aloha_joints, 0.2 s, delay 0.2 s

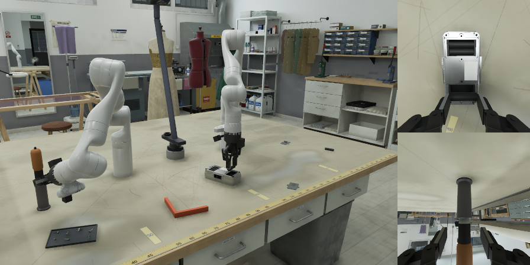R joints -25 58 11 84 35 89 33, 259 -690 135, -88 -23 -42, 26 -97 0, 59. L joints 40 37 1 98 -1 45 -55, 428 33 92, 0 0 -100, -30 96 0, 47. Camera 1424 -866 599, -78 56 -27, 58 81 0
[0.690, 0.640, 0.022, 1.717, -0.018, 0.789, -0.960, 0.55, -0.443, 1.007, 0.196, 1.469, 0.613, 1.554, 0.572, 0.69]

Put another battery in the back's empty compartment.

[0.701, 0.648, 0.024, 1.717, -0.023, 0.776, -0.976, 0.45, -0.443, 1.008, 0.196, 1.468, 0.613, 1.554, 0.572, 0.69]
